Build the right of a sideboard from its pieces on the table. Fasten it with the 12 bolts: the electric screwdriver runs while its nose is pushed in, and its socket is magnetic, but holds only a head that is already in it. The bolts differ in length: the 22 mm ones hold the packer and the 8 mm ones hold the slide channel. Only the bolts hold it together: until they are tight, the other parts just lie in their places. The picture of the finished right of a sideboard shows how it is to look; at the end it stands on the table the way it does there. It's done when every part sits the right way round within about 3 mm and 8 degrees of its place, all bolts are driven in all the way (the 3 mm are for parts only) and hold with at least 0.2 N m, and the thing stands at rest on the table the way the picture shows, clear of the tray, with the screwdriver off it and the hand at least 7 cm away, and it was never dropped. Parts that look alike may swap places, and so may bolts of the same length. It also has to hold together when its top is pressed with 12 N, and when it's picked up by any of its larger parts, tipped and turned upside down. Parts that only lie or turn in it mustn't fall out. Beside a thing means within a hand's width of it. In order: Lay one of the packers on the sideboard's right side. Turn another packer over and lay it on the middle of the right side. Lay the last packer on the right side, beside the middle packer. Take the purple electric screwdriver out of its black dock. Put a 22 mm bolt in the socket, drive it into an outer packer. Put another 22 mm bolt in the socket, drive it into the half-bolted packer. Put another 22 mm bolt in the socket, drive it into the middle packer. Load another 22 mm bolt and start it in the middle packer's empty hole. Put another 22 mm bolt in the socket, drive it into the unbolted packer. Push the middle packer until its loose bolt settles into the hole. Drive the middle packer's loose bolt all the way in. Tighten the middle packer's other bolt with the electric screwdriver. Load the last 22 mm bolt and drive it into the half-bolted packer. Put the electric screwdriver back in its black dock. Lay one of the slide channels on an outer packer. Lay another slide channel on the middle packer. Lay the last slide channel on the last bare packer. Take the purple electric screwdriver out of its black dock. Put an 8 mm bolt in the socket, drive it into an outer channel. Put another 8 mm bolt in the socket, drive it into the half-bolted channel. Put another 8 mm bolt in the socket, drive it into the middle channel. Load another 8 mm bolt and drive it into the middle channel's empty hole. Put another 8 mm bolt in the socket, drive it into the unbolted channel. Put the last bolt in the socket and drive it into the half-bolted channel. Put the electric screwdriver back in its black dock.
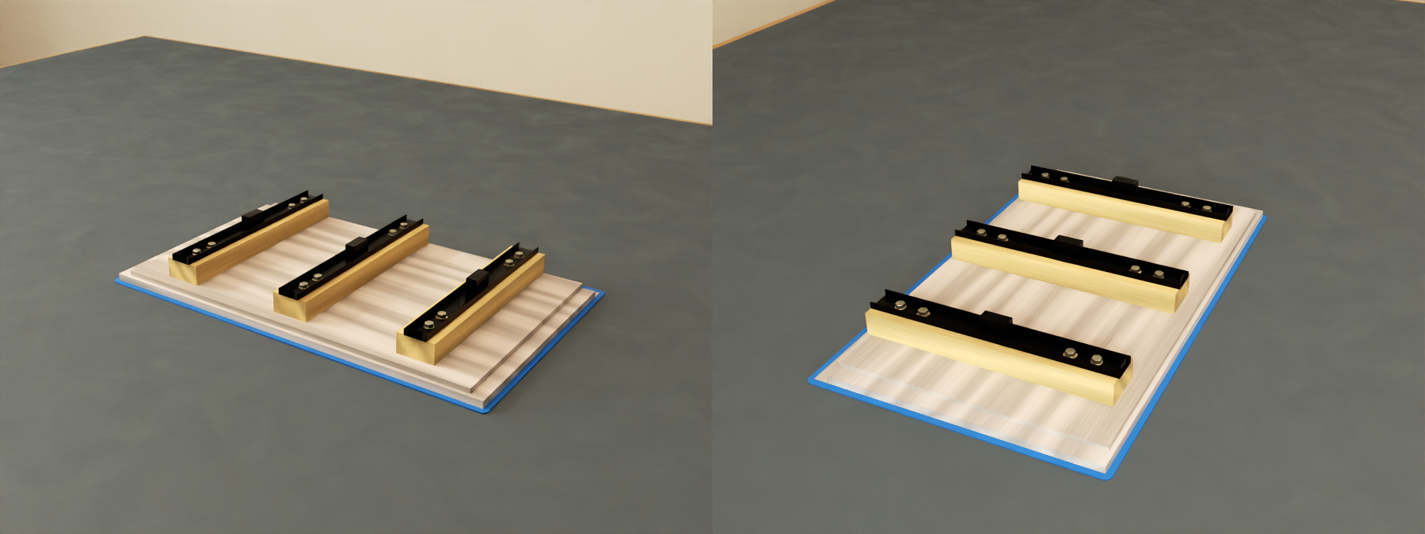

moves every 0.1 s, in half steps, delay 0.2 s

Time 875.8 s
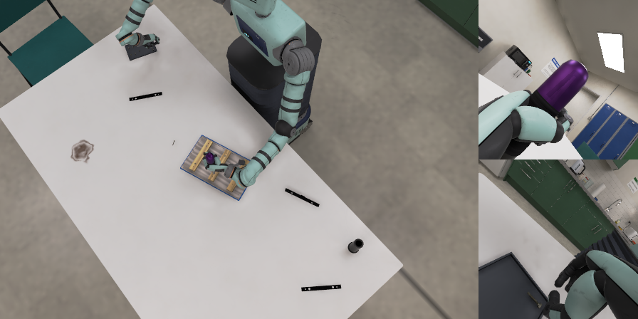C570 R365969577507600503588493548001t514529591i515550592m505537562e387887602 L440929416454487588587516547000t531448587i517472562m505473561e527942448

hold
hold
hold
hold
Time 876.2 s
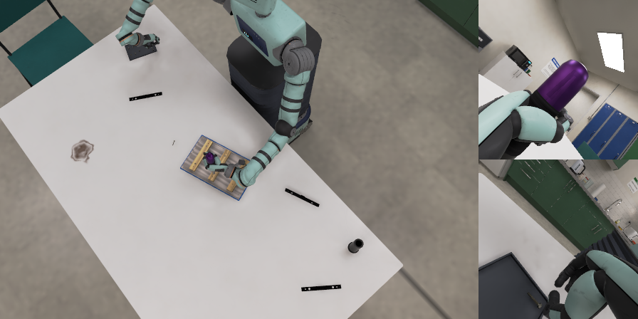C570 R365969577507600503588492548001t514529591i515550592m505537562e387887602 L440929416454487588587516547000t531448587i516472562m505473561e527942447

L503502498507500501500
L503496498
L502494499
L503496501505500502500i500490479
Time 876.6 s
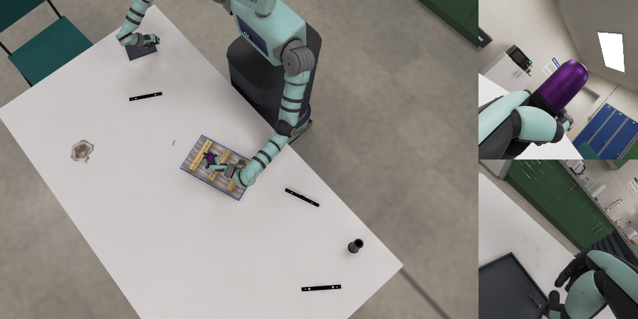C570 R365969577507600503588492548001t514529591i515550592m505537562e387887602 L440929415454486588587515547000t531448587i516472562m505473561e527942447

hold
hold
L501500502
hold
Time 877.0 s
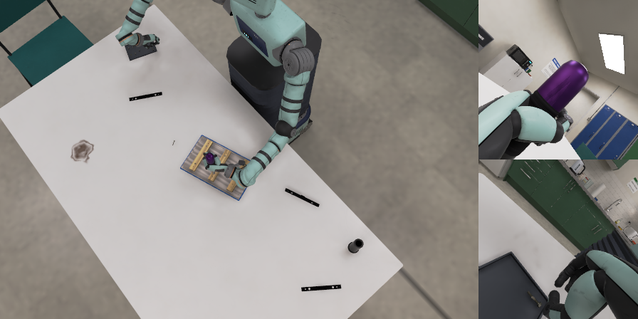C570 R365969577507600503588492548001t514529591i515550592m505537562e387887602 L440928415454485588587515548000t531448587i516472562m505473561e527942447

hold
Li501490480
hold
hold
hold
Li502490479
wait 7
L502502503
L502504503
L501506502
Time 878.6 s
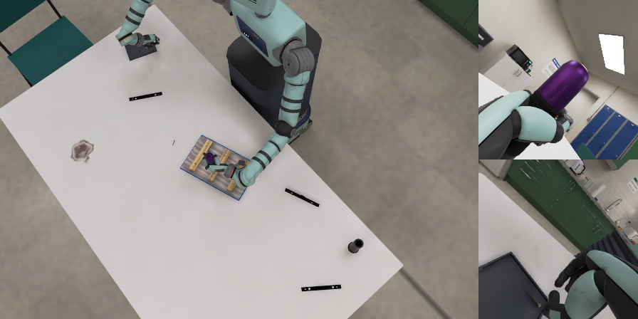C570 R365969577507600503588492548001t514529591i515550592m505537562e387887602 L440928415454485588587515548000t531448587i516472562m505473561e527942448

hold
L503504501
L503506501
L501506502505500502500i501490480
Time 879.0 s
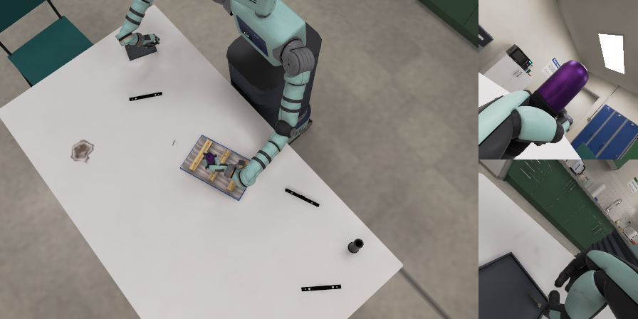C570 R365969577507600503588492548001t514529591i515550592m505537562e387887602 L440929415454485588587515547000t531448587i516472562m505473561e527942448

hold
L503506501
hold
hold
